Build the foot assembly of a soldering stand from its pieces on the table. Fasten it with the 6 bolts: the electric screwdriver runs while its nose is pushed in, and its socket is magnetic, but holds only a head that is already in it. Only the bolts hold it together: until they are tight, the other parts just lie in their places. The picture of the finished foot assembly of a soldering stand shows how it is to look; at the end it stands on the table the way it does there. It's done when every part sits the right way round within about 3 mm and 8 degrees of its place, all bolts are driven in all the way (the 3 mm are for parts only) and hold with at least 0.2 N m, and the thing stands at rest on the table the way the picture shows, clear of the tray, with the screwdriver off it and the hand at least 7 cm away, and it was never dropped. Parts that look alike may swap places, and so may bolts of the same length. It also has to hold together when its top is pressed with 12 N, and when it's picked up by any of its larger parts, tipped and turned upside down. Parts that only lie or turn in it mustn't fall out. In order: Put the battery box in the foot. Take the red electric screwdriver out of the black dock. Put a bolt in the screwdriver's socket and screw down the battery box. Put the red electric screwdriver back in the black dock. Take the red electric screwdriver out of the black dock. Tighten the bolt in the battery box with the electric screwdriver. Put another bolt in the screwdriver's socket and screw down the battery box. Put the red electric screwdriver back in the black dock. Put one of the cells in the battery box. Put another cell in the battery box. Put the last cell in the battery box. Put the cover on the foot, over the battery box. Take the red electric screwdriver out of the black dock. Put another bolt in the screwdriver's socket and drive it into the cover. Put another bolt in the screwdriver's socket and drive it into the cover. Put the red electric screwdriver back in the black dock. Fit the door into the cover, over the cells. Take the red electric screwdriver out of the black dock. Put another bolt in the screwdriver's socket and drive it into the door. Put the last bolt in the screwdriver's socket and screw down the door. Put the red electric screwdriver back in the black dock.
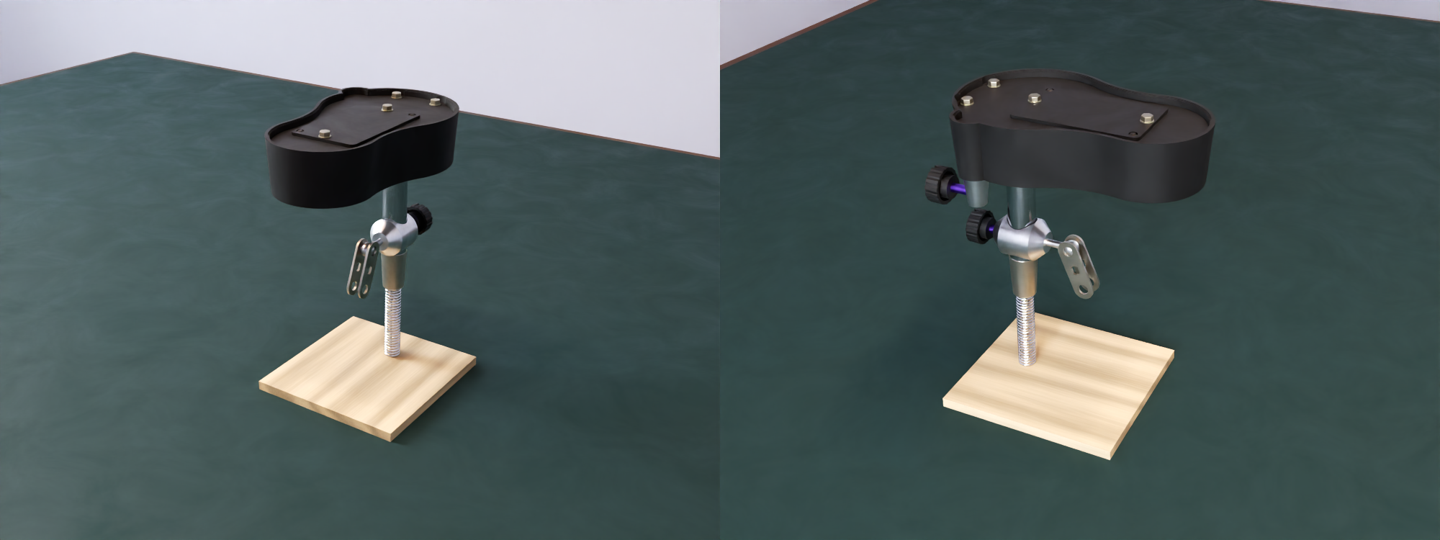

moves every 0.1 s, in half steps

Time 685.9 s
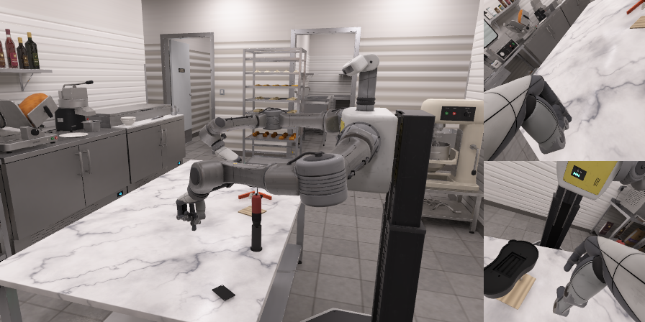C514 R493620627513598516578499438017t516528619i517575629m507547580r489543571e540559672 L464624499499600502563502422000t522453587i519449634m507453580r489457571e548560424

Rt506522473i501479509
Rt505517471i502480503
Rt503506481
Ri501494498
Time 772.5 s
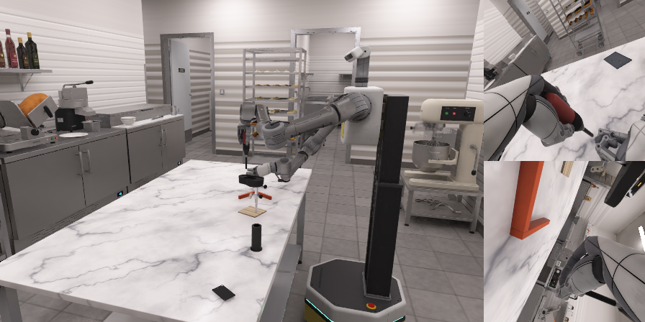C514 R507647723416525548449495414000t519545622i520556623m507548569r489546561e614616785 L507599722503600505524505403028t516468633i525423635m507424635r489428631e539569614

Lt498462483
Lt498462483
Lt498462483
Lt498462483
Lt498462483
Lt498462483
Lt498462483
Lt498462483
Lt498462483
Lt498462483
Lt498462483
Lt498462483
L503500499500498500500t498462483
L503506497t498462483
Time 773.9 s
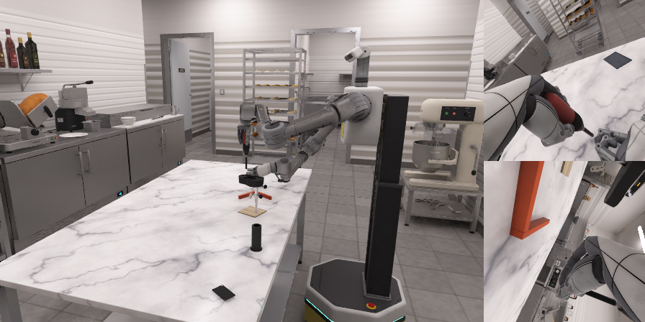C514 R507647723416524548449494414000t519545622i520556623m507548569r489546561e614616785 L506599722503600505524505403028t516468633i525423635m507424635r489428631e539569614

L504514495500496500500t498462483
L505516494499494502500t498462483
L503516493499494502500t498462483
L502512495500496500500t498462483
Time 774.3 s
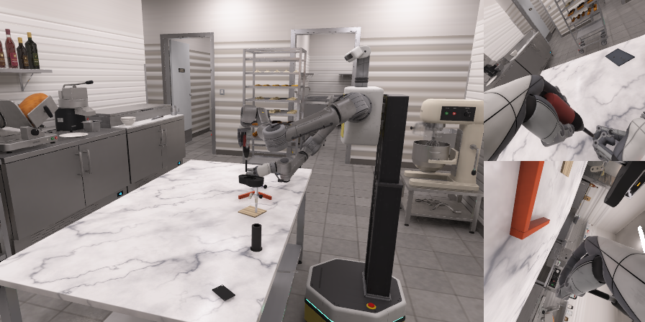C514 R507647723416524548449494414000t519545622i520556623m507548569r489546561e614616785 L507603721502600505527504404028t516468633i525423635m507424635r489428631e540572613

L503508499500498500500t498462483
R503496499 Lt498462483
Lt498462483
Lt498462483
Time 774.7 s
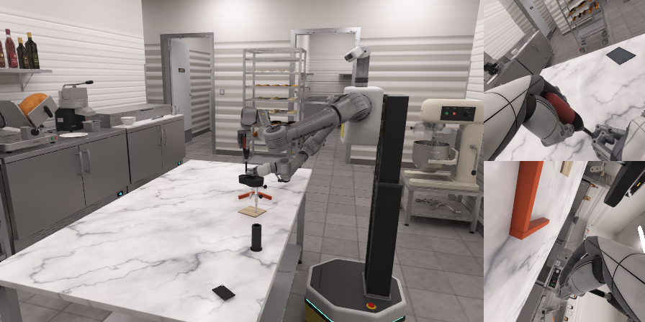C514 R507647723416524548449494414000t519545622i520556623m507548569r489546561e614616785 L507605720502600505528504404028t516468633i525423635m507424635r489428631e540573613

L503496499t498462483
L503496499t498462483
Lt498462483
Lt497462483
Lt497462483
Lt497462483
Lt497462483
L501496503t497463483
L501498503t497463483
Lt497462483
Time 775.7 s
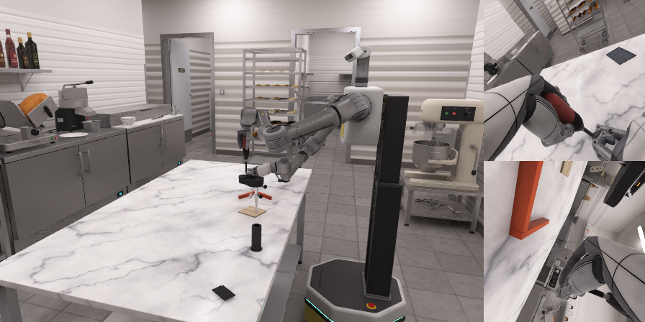C514 R507647723416524548449494414000t519545622i520556623m507548569r489546561e614616785 L506605721502600505528504404028t516468633i525423635m507424635r489428631e540573613

L504500502t497462483
Lt497462483
L502500501t497462483
L502498501t497463483
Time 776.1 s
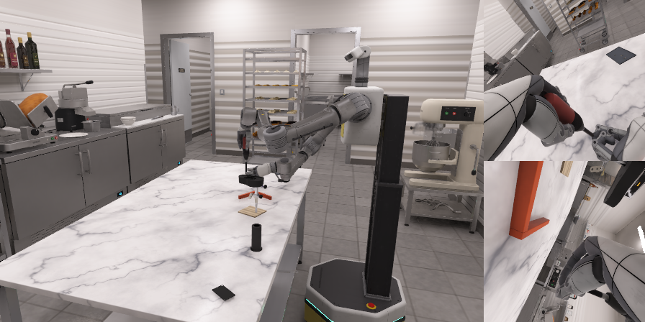C514 R507647723416524548449494414000t519545622i520556623m507548569r489546561e614616785 L506606721502600505528504404028t516468633i525423635m507424635r489428631e540573613

L502500501t497463483
Lt497463483
Lt497463483
Lt497463483
L504494500t497463483
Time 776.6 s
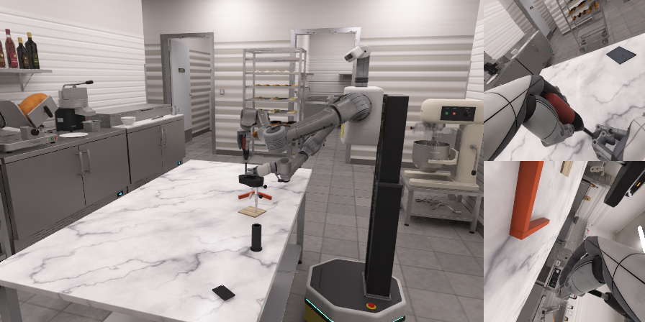C514 R507647723416524548449494414000t519545622i520556623m507548569r489546561e614616785 L506606721502600505528504404028t516468633i525423635m507424635r489428631e540574613

L504492500t497463483
L504490502t497463483
L502488501t497463483
L502484501t497463483
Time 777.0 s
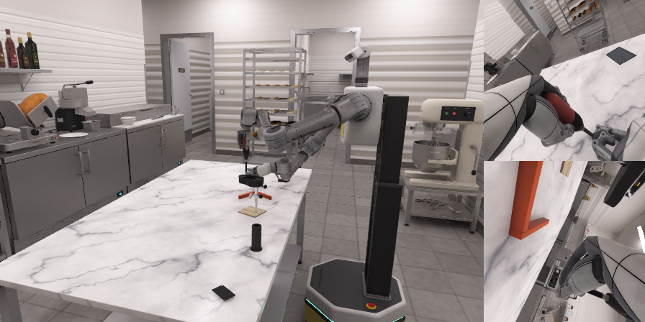C514 R507647723416524548449494414000t519545622i520556623m507548569r489546561e614616785 L506605721502600505528504404028t516468633i525423635m507424635r489428631e540573614

L503482499t497463483
L504478500t497463483
L504476500t497463483
R504500502 L504474500t497463483
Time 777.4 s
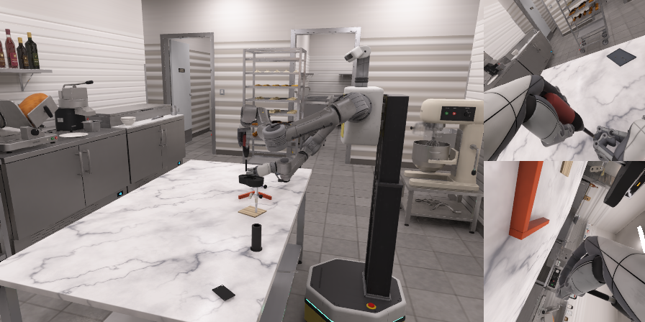C514 R507647723416524548449494414000t519545622i520556623m507548569r489546561e614616785 L506602721502600505528504404028t516468633i525423635m507424635r489428631e540571614

L503474499t497463483
R502498501 Lt497463483
L504490502t497463483
Lt497463483
